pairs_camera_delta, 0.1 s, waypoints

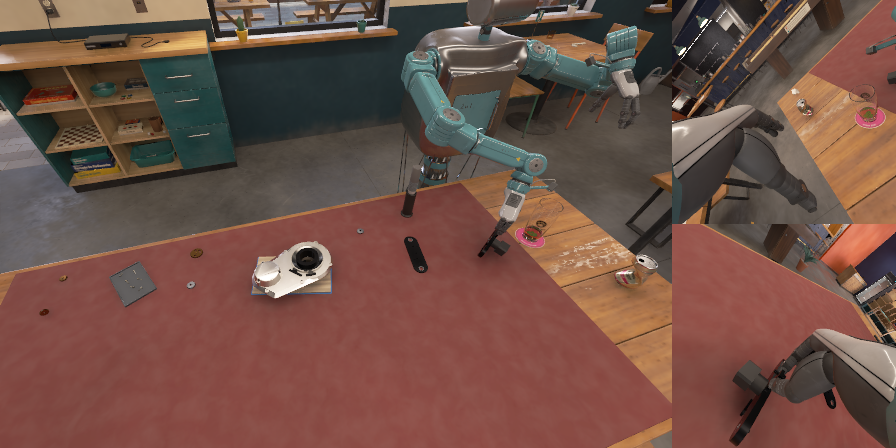R 543 19 1028, 3 65 76, -58 63 -52, 0, tips 18 37 124, 16 58 124, 7 45 63. L 900 -356 1036, -1 71 71, -28 -68 67, 96, tips 15 12 123, 21 -106 124, 4 -106 125. Base. Camera 850, 1 -70 -71

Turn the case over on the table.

R: position x=-1 y=-6 z=-9 rotation rx=-0.4 ry=-1.3 rz=-1.2 thumb thumb_x=+1 thumb_y=+16 thumb_z=-6 index index_x=+3 index_y=-17 index_z=-7 middle middle_x=+0 middle_y=+0 middle_z=+0 | L: position x=-1 y=+0 z=+0 rotation rx=-0.1 ry=+0.0 rz=+0.1 | base forward=+0 left=-1 turn_left=+0.0
